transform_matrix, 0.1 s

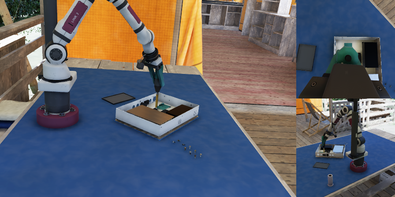R 427 152 142, 32 31 -89, 70 -71 1, 34. Camera 283 -1167 557, 7 93 -35, 100 -5 8
matrix: 0.634 0.702 0.324 0.427 0.630 -0.712 0.312 0.152 0.449 0.006 -0.893 0.142; gripper: 0.034

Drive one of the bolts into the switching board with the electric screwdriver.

matrix: 0.636 0.703 0.320 0.427 0.630 -0.711 0.312 0.152 0.447 0.003 -0.895 0.145; gripper: 0.000
